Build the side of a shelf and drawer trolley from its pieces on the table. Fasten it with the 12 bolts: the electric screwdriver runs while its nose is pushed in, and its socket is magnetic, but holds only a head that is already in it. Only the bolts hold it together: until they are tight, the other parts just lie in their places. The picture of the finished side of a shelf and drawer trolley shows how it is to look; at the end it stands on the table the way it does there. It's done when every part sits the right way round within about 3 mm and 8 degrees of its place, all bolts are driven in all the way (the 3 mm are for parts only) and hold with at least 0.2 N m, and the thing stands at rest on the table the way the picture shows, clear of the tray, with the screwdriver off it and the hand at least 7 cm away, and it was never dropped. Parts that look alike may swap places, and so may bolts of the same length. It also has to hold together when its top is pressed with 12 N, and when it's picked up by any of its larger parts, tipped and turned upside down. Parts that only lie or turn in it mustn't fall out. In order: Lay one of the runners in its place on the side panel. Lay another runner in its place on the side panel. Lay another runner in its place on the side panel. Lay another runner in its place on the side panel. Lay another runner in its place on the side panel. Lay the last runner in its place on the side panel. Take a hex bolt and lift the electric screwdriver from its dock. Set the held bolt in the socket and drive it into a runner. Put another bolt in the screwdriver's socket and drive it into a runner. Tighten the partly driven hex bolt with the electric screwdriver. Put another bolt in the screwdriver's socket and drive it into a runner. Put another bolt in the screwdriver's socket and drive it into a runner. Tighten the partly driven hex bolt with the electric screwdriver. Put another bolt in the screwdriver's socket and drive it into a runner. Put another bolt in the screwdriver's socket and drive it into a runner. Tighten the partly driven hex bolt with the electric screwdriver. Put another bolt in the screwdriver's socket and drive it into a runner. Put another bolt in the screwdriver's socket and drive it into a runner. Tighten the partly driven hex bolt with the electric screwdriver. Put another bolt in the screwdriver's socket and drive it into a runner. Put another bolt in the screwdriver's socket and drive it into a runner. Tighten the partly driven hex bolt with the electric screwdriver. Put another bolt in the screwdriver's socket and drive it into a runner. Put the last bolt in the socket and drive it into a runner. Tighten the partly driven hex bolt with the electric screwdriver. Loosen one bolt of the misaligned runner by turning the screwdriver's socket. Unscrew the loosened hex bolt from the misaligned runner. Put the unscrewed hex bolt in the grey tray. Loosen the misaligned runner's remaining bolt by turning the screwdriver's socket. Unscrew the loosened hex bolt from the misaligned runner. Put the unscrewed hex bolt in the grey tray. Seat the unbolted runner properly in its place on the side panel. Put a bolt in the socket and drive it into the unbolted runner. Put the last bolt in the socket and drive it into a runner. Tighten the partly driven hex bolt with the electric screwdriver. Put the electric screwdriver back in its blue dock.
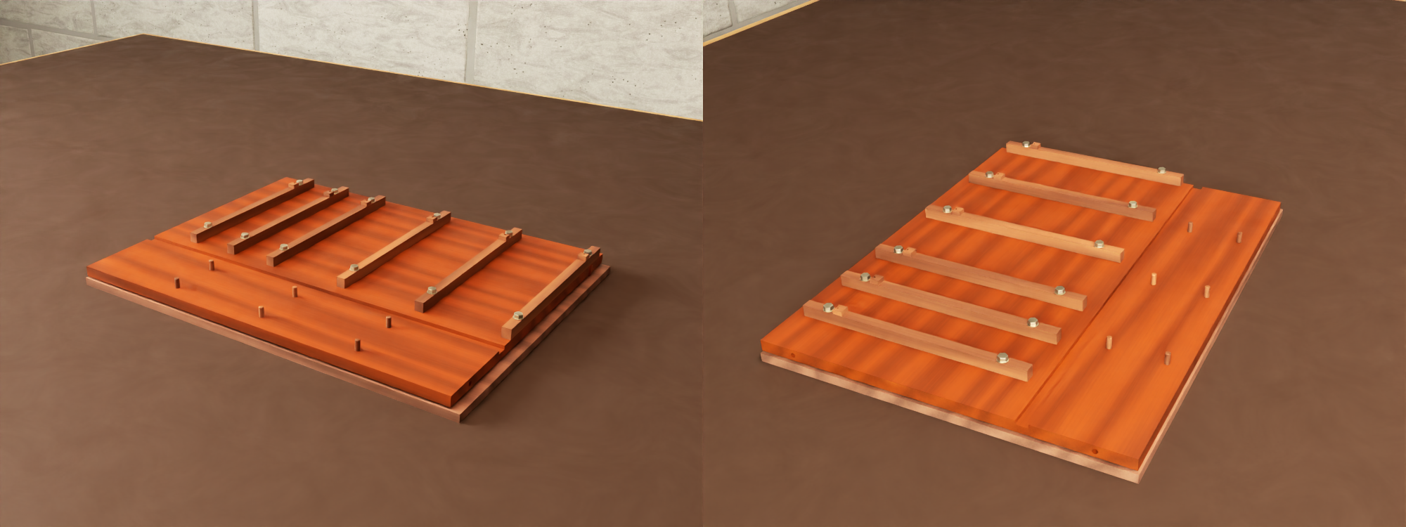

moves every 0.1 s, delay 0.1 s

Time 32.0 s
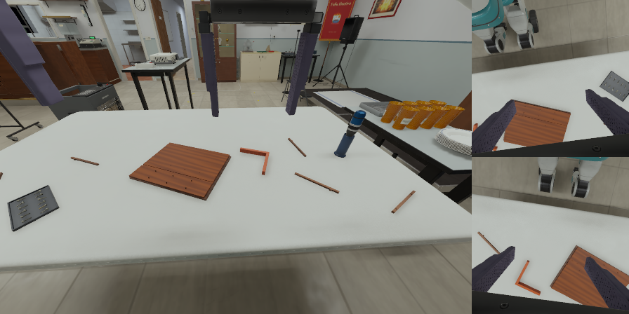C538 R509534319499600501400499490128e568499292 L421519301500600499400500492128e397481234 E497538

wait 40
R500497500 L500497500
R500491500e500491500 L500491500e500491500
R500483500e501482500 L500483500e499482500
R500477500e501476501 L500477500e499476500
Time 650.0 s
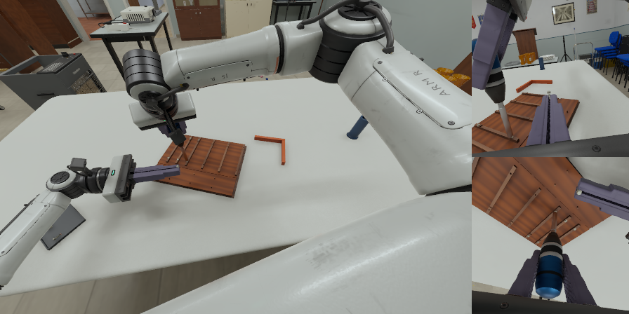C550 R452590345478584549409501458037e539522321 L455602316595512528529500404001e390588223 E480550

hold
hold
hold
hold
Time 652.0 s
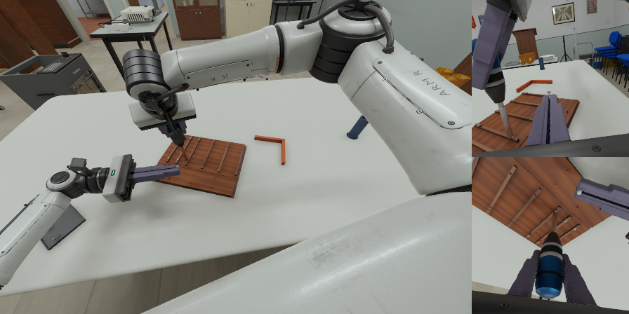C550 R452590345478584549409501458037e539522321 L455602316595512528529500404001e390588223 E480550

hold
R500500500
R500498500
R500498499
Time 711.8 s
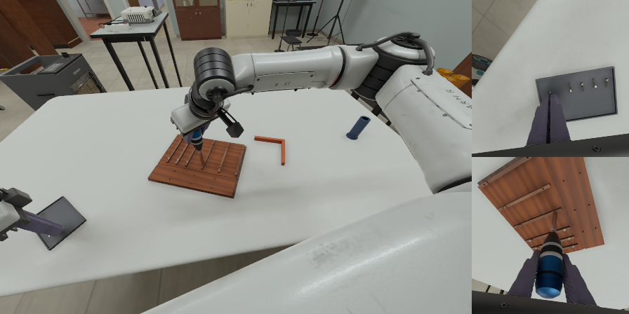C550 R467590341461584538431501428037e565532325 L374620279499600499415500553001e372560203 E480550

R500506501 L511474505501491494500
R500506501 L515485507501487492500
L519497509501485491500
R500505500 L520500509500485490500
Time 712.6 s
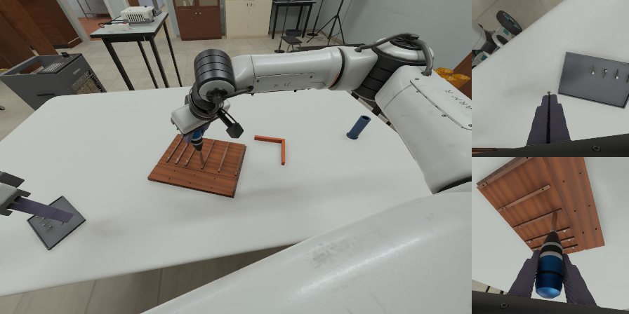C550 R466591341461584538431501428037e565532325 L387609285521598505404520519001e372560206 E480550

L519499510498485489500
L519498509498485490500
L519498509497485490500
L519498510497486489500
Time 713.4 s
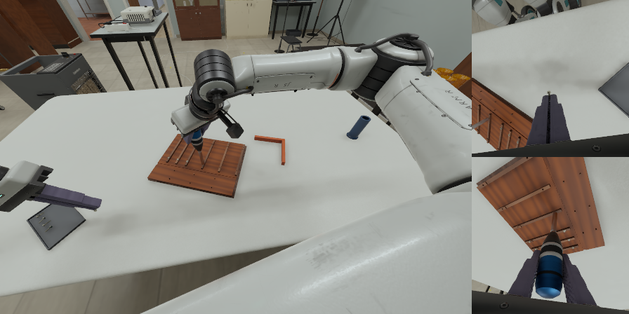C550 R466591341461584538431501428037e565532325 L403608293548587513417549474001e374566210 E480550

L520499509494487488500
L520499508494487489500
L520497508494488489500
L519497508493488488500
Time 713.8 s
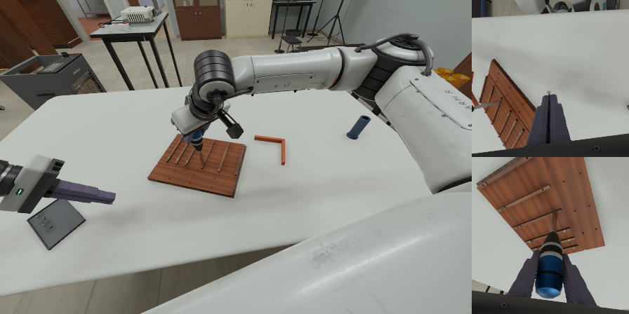C550 R466591341461584538431501428037e565532325 L411608297559579517434560454001e376569211 E480550

L519497509492488488500
L519497510492489488500
L519497509492490488500
L519497508491490488500
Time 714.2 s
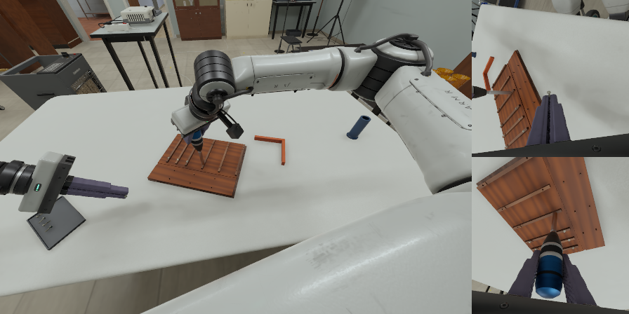C550 R466591341461584538431501428037e565533325 L420607301570569520456563437001e377572213 E480550

L519498508491490488500
L518498508491490487500
L518497507490491487500e503506502
L517497508490492488500
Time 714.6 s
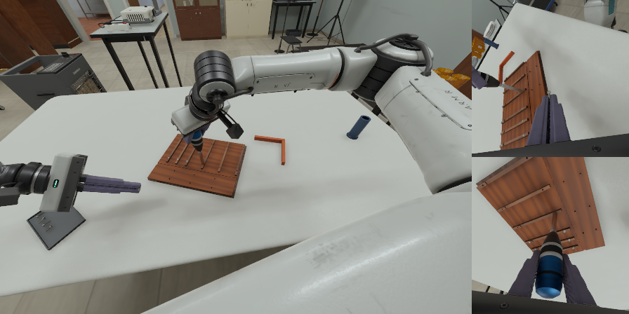C550 R466591341461584538431501428037e565533325 L428606304579557523479560423001e380576214 E480550

R500502501 L517497509490492488500
R500500501 L518497508489492487500
R500498500 L518497509489493487500
L518497509489494487500
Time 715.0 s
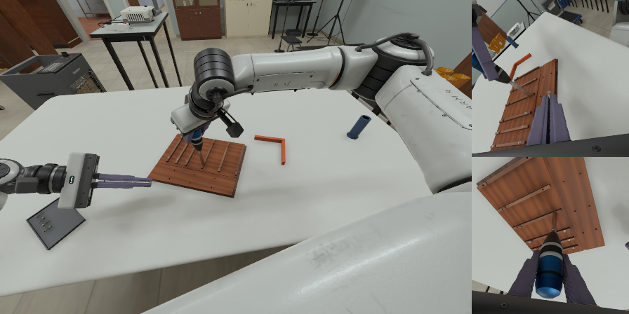C550 R466590341461584537431500428037e565532325 L436604308586545525500549413001e382579216 E480550

L518497508489494487500
L518497508488494488500
L518497508488494487500
L518498508488495487500
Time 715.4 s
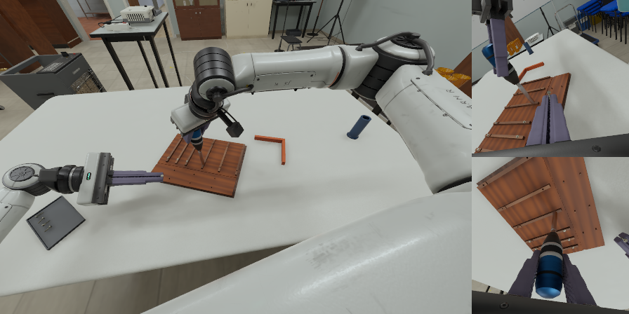C550 R467590341461584538431501428037e565532325 L444603311591531526516531406001e385584219 E480550

L517498508488496487500
L516497508489497488500
L514497506491498490500
L510498504493498493500
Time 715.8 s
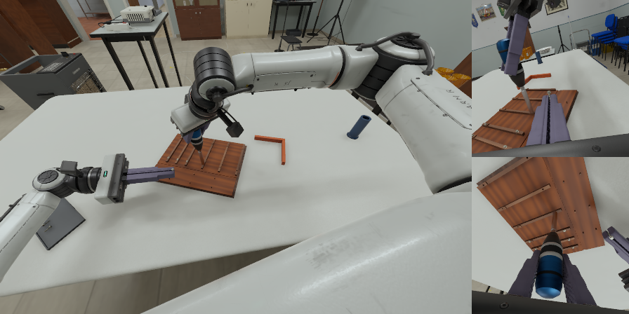C550 R467590341461584538431501428037e565532325 L452602315594517528527509404001e390588222 E480550

L506499503496499496500
L502499501498500498500
L500500500
hold
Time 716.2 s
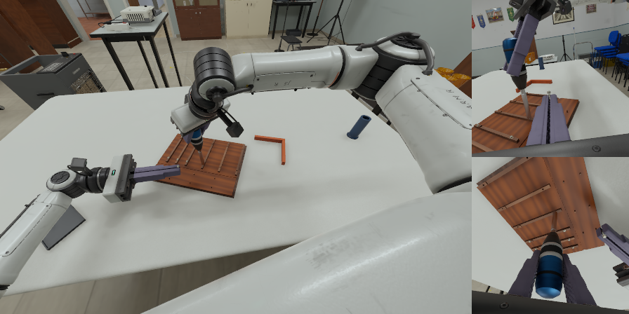C550 R466590341461584538431501428037e565532325 L455602316595512528528500404001e392590223 E480550

hold
hold
hold
hold
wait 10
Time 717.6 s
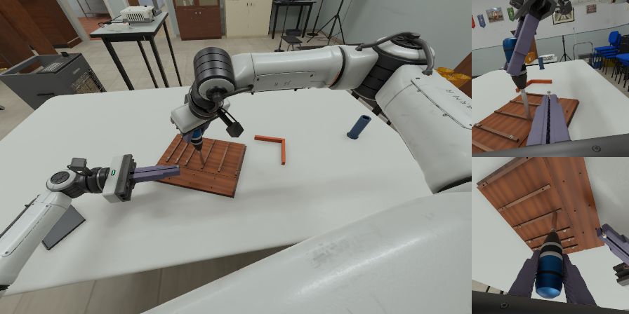C550 R466590341461584538431501428037e565532325 L455602316595512528528500404001e392590223 E480550

hold
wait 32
R499500498502500499500
R496501494506500497500
R494503490509500494500
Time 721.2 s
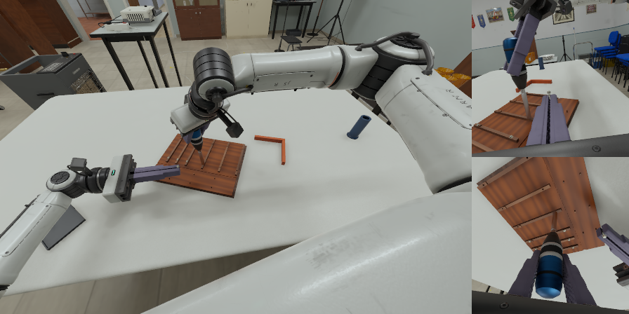C550 R466590341462584538431502428037e564532325 L455602316595512528528500404001e392590223 E480550

R493504487512500493500
R492504487512500492500
R492504488512500492500
R493504489511500493500
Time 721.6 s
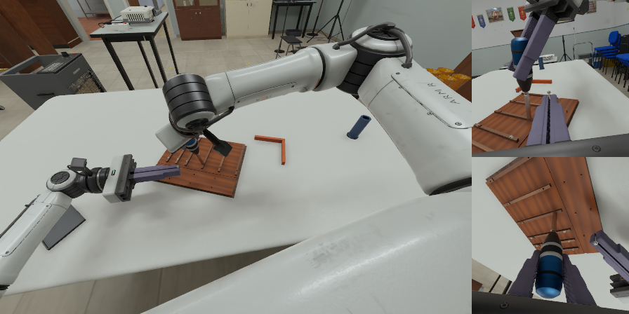C550 R463591336470579553432521430037e552529324 L455602316595512528528500404001e392590223 E480550

R495503490510500494500
R497500494507500495500
R499493498
R500482501501500499500
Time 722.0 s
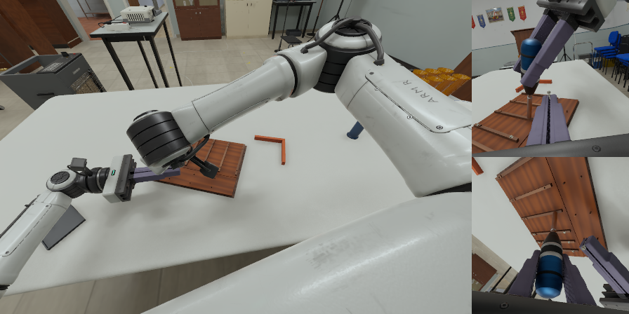C550 R461591331477573564434537434037e539527322 L455602316595512528528500404001e392590223 E480550

R500472501
R499466499499498501500
R498461496496496502500
R496464492493493503500
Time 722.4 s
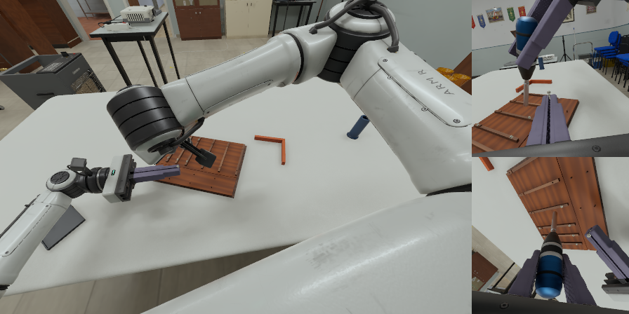C550 R461581331476573564435537434037e541521321 L455602316595512528528500404001e392590223 E480550

R493473490491491503500
R492481489490490504500
R491484489489489504500
R492485489489489504500
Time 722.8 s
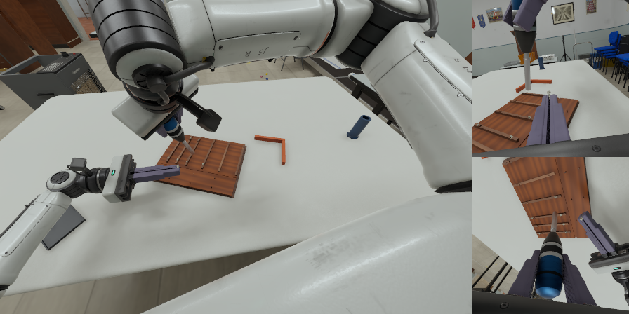C550 R458568327466580550443525421037e549517321 L455602316595512528528500404001e392590223 E480550

R493485489489489504500
R494487489490490504500
R495492491491492504500
R496500493494494503500
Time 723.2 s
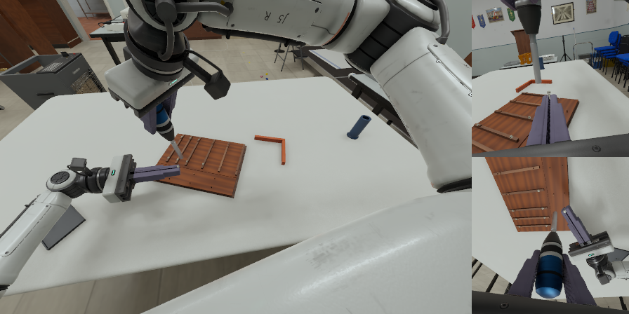C550 R455562322454584529457507410037e554520323 L455602316595512528528500404001e392590223 E480550

R499508495497497501500
R500511496
R500506498500500500500
L500499500
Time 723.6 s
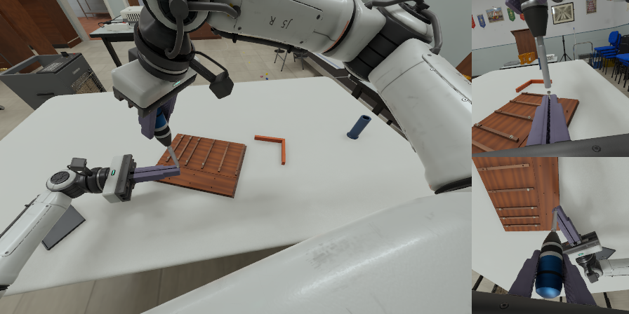C550 R454565320451585521462500408037e556523324 L455602316595512528528500404001e392590223 E480550

hold
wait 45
R500499500
R500500501
R500501501500501500500
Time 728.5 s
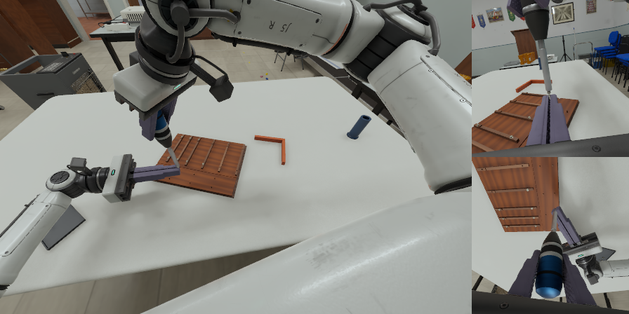C550 R454566320451585521462501408037e556523324 L455602316595512528528500404001e392590223 E480550

R500501500500503500500
R500501500500505500500
R501501500500508500500
R501501501500513500500
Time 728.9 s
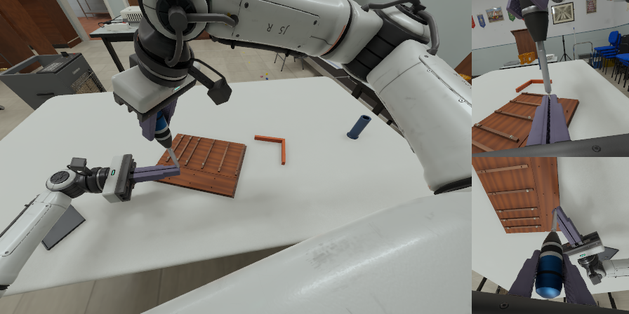C550 R454566320452585523457500409037e555523324 L455602316595512528528500404001e392590223 E480550

R502501501500517500500
R502500502500518500500
R502500502500518500500
R502500502500519499500
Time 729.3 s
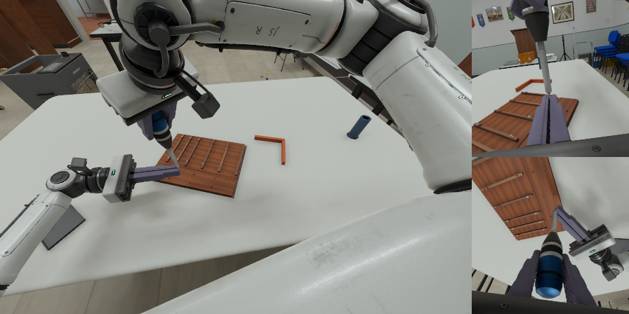C550 R455567320458584534437500422037e550520322 L455602316595512528528500404001e392590223 E480550

R502501502500519499500
R502500502500518500500
R502500501500518500500
R503500501500518500500
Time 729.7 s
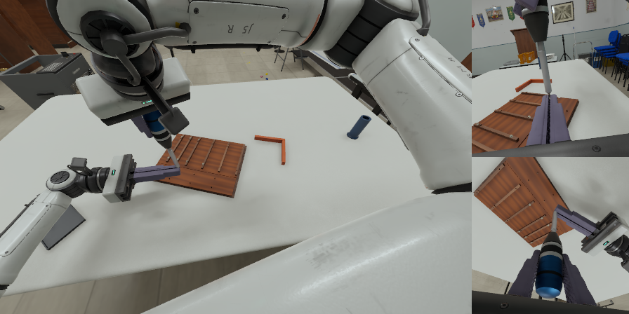C550 R455567321470585544418501443037e542516320 L455602316595513528528500404001e392590223 E480550

R503500501500518500500
R503500501500519500500
R503500500500519500500e482489490
R503500500501518500500e484484488
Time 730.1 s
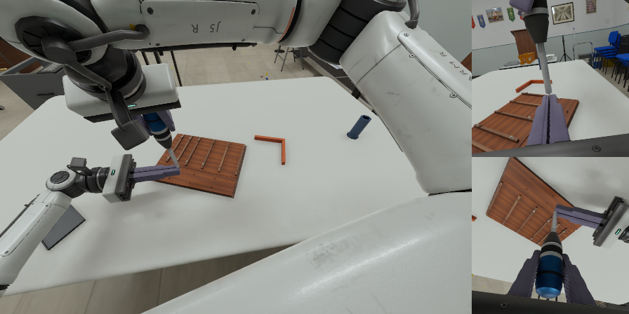C550 R456567321484585551405501469037e534513317 L455602316595512528528500404001e392590223 E480550

R503499500501518500500e485482486
R503499500500518500500e484483485
R502499500500518500500e484485485
R502499499500515500500e486487486
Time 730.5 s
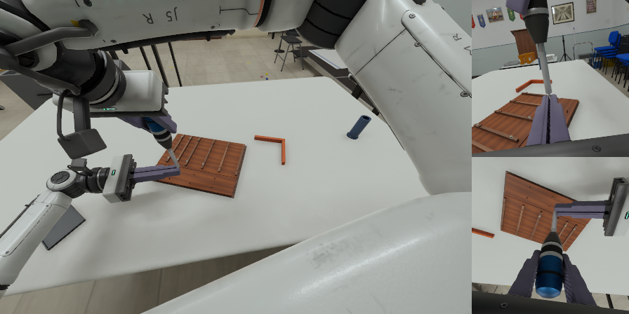C550 R457567321500584554400501498037e527506311 L455602316595512528528500404001e392590223 E480550

R502499499500510500500
R500499499500499500500
R499499500500490500500
R499499500500492500500
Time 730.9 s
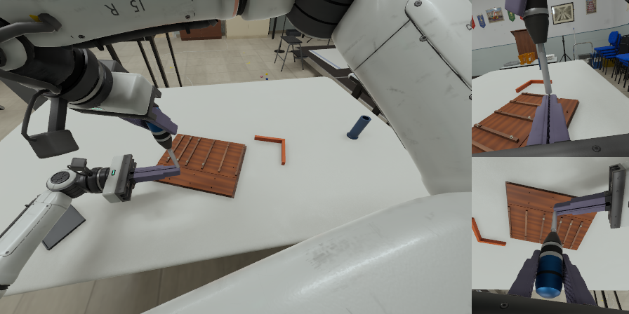C550 R458567321507584553401501511037e524503307 L455602316595512528528500404001e392590223 E480550

hold
hold
hold
hold
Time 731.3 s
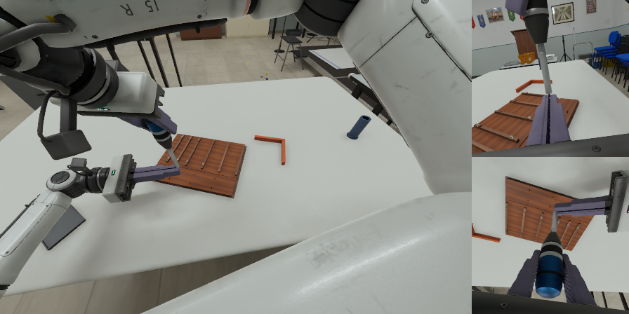C550 R458567321503584554400501504037e526503308 L455602316595512528528500404001e392590223 E480550

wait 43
L500500500500500500514
L500500500500500500510
hold
hold
hold
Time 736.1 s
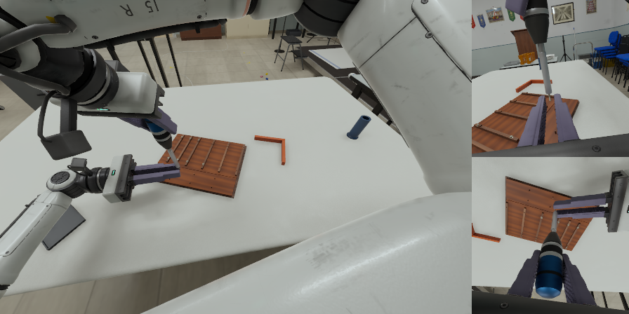C550 R458567321503584554400501504037e525503308 L455602316595512528528500404015e392590223 E480550

R504498502500499500500 L495500498
R511497507 L487499496
R515500518500498500500 L477500493497500503500
R515506531500496500500 L468502489494499507500
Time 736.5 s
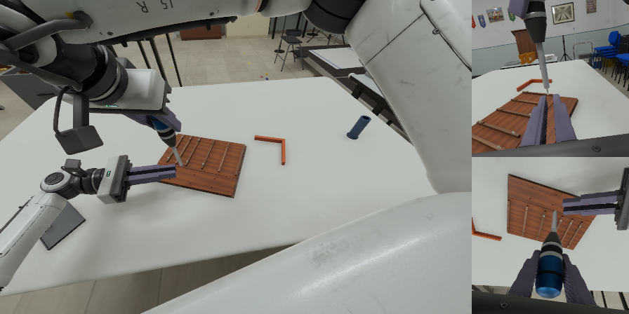C550 R461567323502584554400501502037e528503309 L451602315595513528528500404011e391589222 E480550

R515511541500495500500 L464504486491499510500
R515512545500494500500 L466506486489498513500
R514512547500494500500 L468508486488498514500
R512512546500493501500 L467507486488497514500
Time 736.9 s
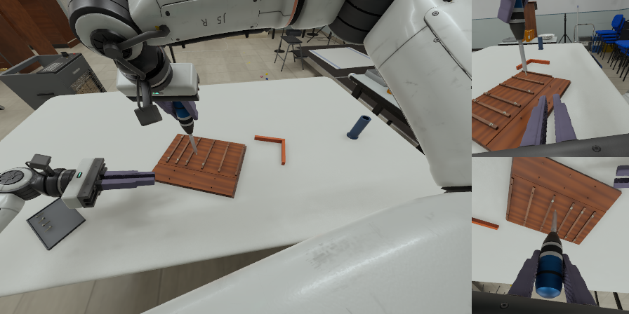C550 R467572342498584554400501494037e539507316 L436603308591533527532490406011e383581217 E480550

R512512545500493501500 L467507486488496514500
R513512545500494500500 L467507487488496514500
R512514540501495500500 L466506487489496514500e489478494
R510515532501496500500 L466507486489495514500
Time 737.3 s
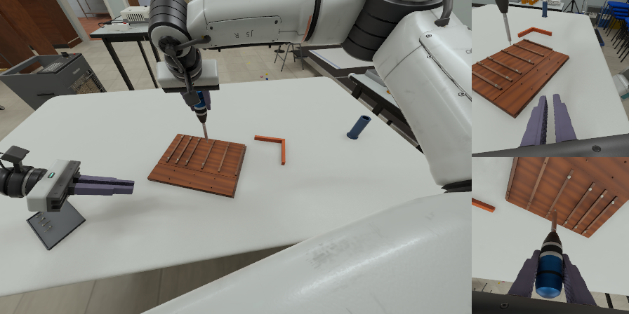C550 R472578363492584553401501484037e549514320 L421606302580555524541480411011e377572213 E480550

R507515521501497500500 L466507485489495514500
R503516509 L466507485490495514500
R501511503 L466507485490494514500
R500504499 L465506484490493515500
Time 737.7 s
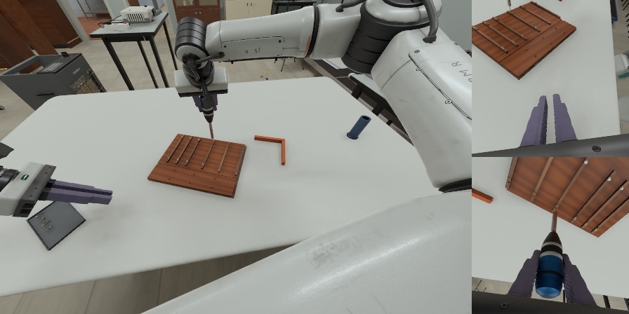C550 R474586371490584553402501481037e553519322 L406609295564574519553476418011e374564210 E480550

L464506485491493515500
L463506485492493515500
L463505485492493515500
L465505485492493515500
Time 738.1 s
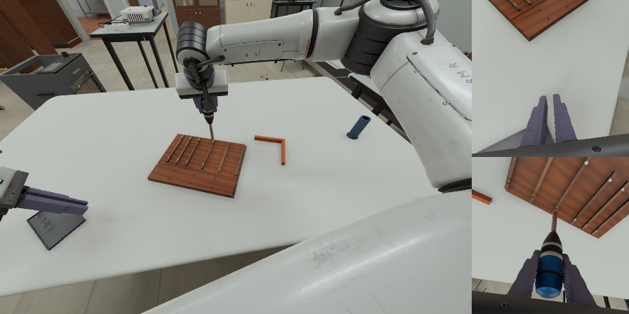C550 R474586371490584553402501481037e553520323 L390611288543589514567479429011e372558206 E480550

L465505486492492515500
L464504486493492515500
R500499500500499500500 L463504486494492516500
L464504486494492516500
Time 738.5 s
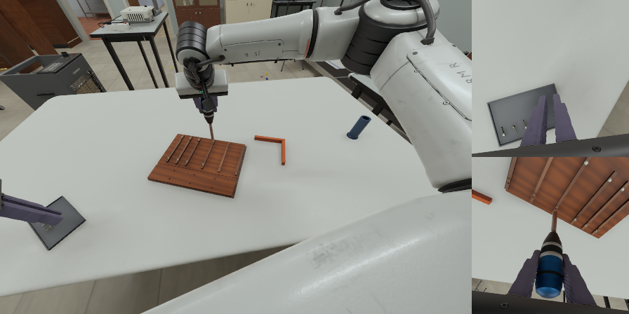C550 R474586371490584553402501481037e553519323 L375612281521598507579488440011e371555205 E480550

L469507488495493514500
L476514491497494511500
L485518493498496507500
L493518497
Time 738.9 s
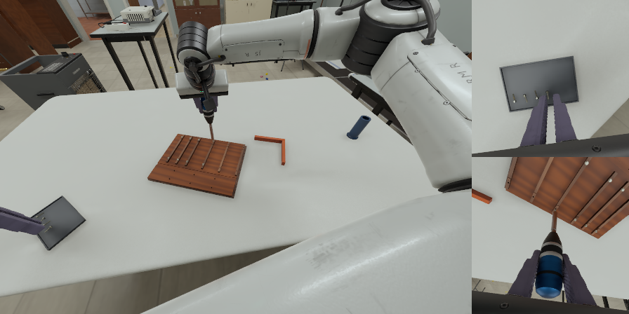C550 R474586371490584553402501480037e553520323 L363617276502600501586499449011e371554203 E480550

L498512500500500501500
L500505500
hold
L500500500
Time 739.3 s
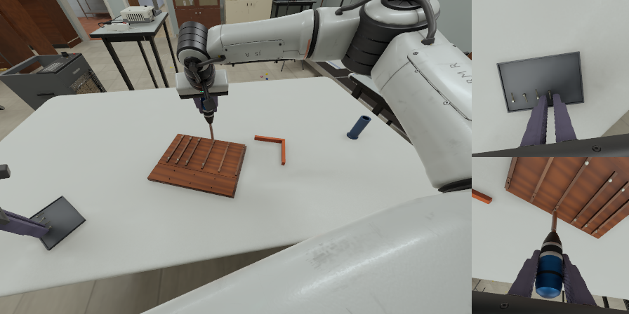C550 R474586371490584553402501480037e553520323 L362621276500600501586500449011e371555203 E480550

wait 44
R500500500 L501502501
R500501500 L501504501500501500500
R500502499 L501506501
R500501498 L500505500
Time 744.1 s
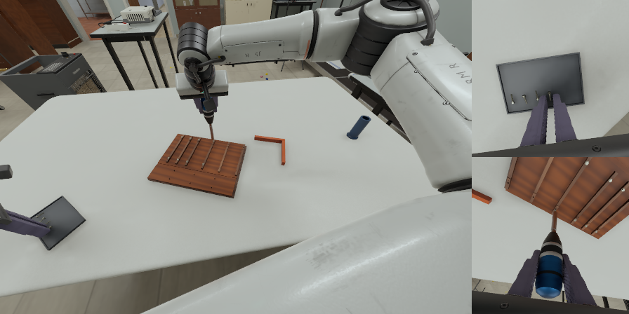C550 R474587371490584553402501480037e553520323 L362622276500600501586500448011e371556203 E480550

R500500499 L500504500
R499500501 L500502499
R500500502 L500502499
R502499501 L500502498500500500489
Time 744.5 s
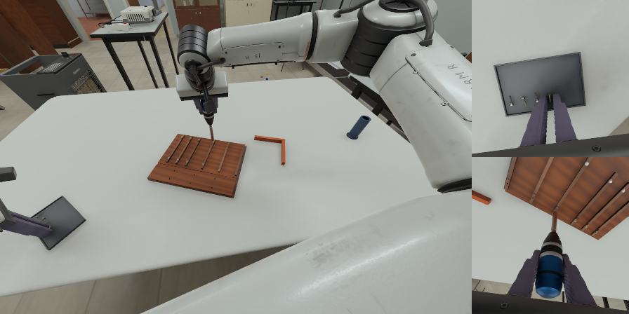C550 R474588371490584553402501480037e553520323 L362624276500600501586500448011e371556203 E480550

R503499500
R502499498
R500499498
R498499500
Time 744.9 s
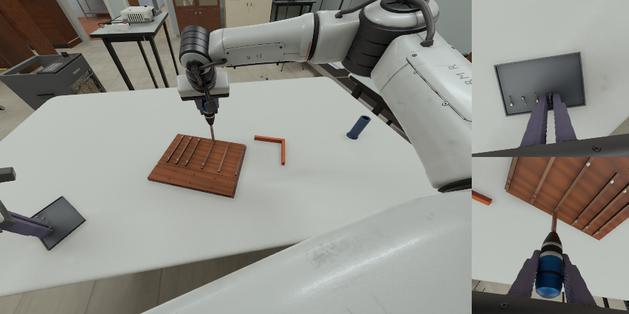C550 R475588371490584553402501480037e554520323 L363624276500600501586500448008e371556203 E480550

hold
R499500501
hold
hold
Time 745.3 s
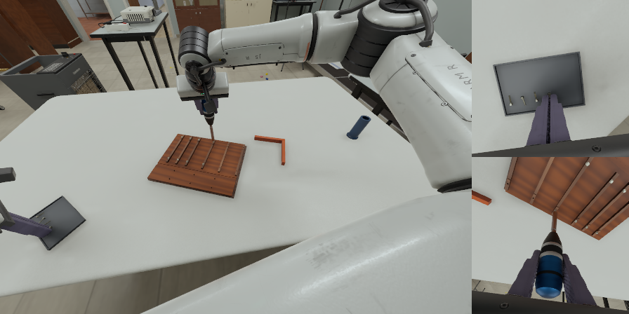C550 R475588371490584553402501480037e553520323 L363624276500600501586500448001e371556203 E480550

L499500499
L499498499
L499494500e499494500
L500491500
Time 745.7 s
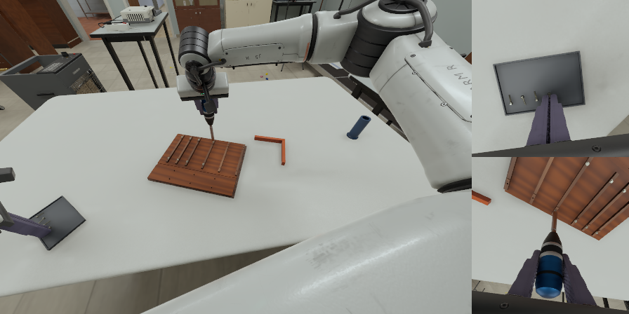C550 R475588371490584553402501480037e553520323 L362624276500600501586500448001e371556202 E480550

L500493500
hold
hold
hold
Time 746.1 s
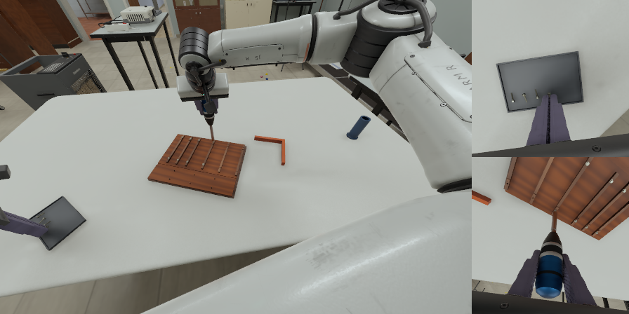C550 R475588371490584553402501480037e553521323 L362621276500600501586500448001e371555202 E480550

hold
hold
hold
hold
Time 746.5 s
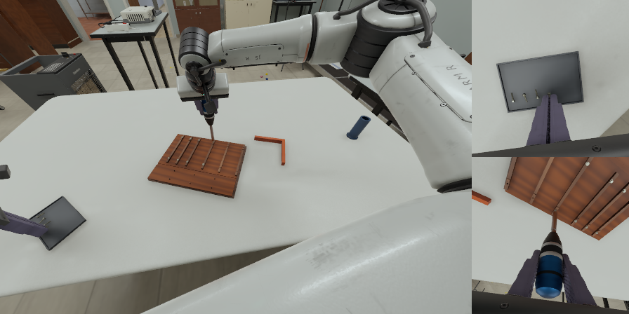C550 R475588371490584553402501480037e553521323 L362621276500600501586500448001e371555202 E480550

hold
hold
hold
hold
